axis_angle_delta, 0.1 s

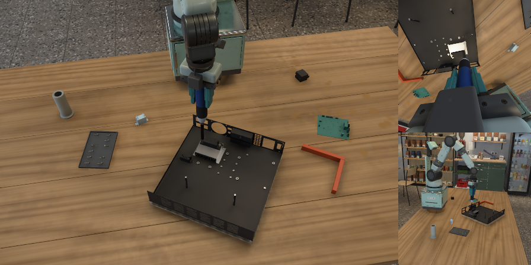R 381 -69 230, -1 0 -100, -53 -85 0, 32. Camera 1050 -164 892, -64 8 -76, 15 99 -2

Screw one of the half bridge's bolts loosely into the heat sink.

position: 0.0 0.1 0.0; gripper: 0.0
